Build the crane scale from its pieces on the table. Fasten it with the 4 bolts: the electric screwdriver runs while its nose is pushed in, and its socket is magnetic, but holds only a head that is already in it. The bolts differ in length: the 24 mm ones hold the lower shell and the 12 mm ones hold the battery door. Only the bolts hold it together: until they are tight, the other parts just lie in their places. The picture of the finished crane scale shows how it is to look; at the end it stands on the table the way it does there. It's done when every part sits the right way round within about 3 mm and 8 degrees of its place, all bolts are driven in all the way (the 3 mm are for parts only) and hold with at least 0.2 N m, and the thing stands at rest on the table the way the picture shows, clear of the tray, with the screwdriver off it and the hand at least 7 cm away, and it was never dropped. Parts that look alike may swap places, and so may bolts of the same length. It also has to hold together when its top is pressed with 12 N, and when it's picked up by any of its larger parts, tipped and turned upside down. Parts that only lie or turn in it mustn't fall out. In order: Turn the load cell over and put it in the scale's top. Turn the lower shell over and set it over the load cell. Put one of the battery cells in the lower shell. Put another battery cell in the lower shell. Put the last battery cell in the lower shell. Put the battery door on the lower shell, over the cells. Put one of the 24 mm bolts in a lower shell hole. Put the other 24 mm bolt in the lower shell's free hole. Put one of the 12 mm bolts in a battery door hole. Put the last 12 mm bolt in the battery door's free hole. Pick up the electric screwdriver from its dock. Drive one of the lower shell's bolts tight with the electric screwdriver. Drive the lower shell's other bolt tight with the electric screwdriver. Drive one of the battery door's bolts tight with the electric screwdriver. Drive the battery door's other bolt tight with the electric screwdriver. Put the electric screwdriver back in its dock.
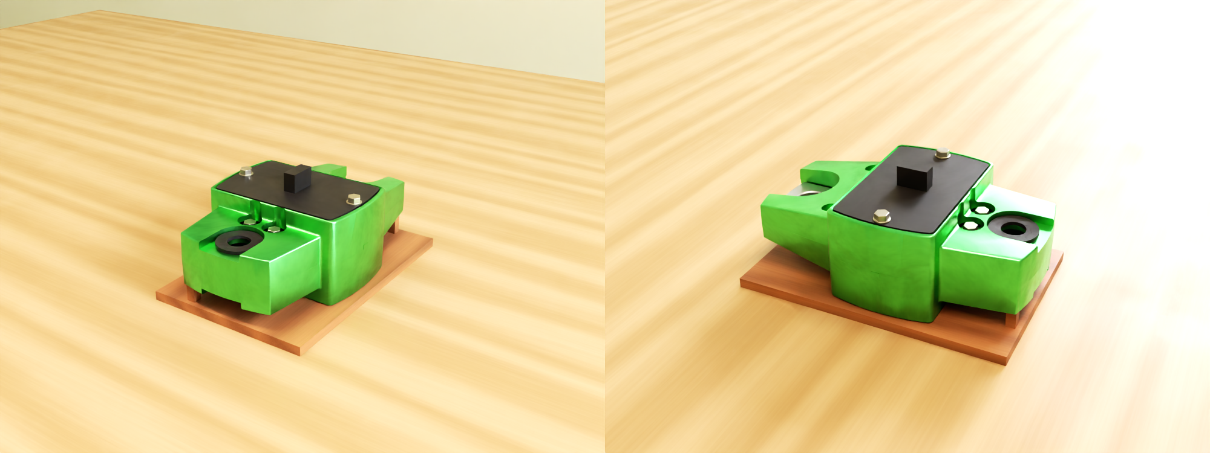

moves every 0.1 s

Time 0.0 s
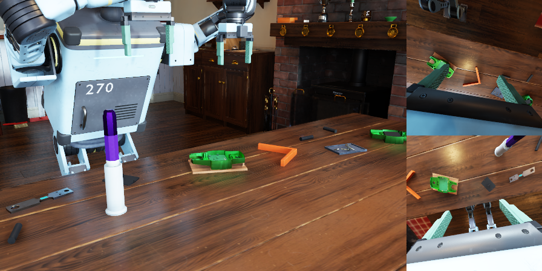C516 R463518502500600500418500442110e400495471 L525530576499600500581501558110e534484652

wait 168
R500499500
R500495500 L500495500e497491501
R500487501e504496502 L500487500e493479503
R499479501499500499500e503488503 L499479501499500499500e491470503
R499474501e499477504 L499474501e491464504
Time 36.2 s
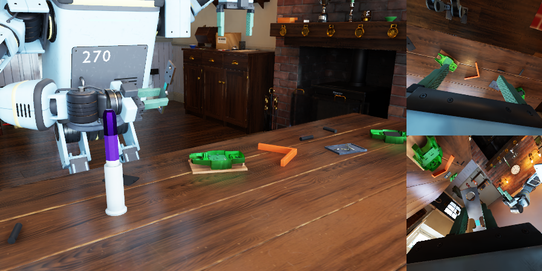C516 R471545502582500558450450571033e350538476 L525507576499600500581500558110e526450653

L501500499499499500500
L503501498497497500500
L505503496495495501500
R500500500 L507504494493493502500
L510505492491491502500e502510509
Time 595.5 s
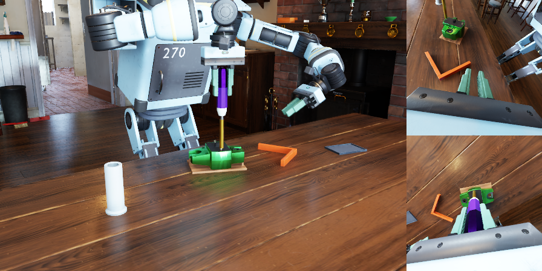C516 R511546510500600501403500478028e435502508 L569573571421557477472500596016e606520657

hold
hold
hold
R499503501
hold
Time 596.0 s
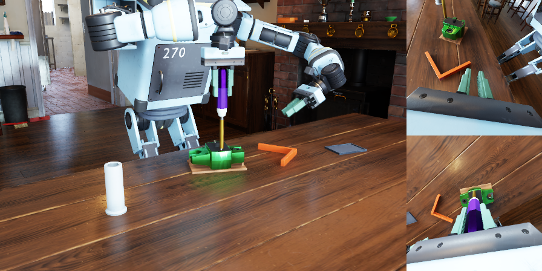C516 R511546510500600500403500478028e435503508 L569573571421556477472500596016e606520657

hold
hold
hold
hold
hold
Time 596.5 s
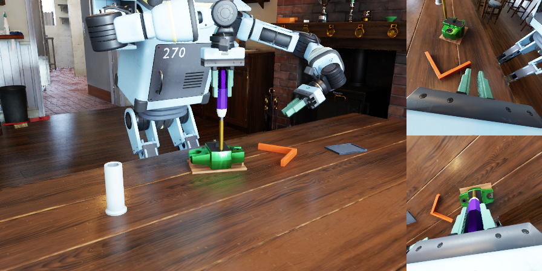C516 R511547510500600501403500478028e435503508 L569573571421556477472500596016e606520657

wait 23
R500503500
R500504500
R500505499
hold
R500505499
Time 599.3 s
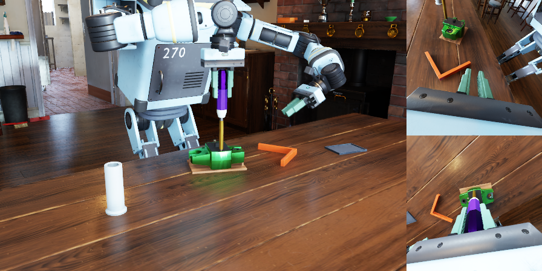C516 R511547510500600501403500477028e435503509 L569573571421557477472500596016e606520657

R500505500
R500505500
R500505500
R500506500
hold
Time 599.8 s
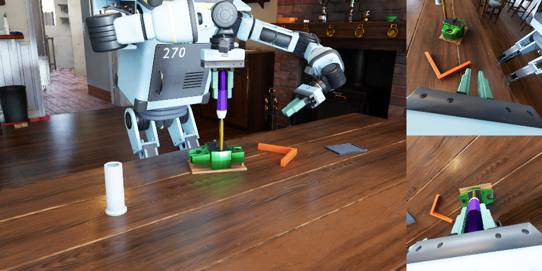C516 R511548510500600501403500477028e435503509 L569573571421556477472500596016e606520657

hold
R500505500
hold
hold
R500506500
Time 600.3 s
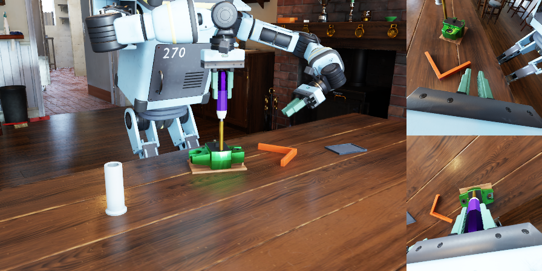C516 R511548510500600501403500477028e435503508 L569573571421556477472500596016e606520657

hold
R500506500
hold
R500506500
R500507500
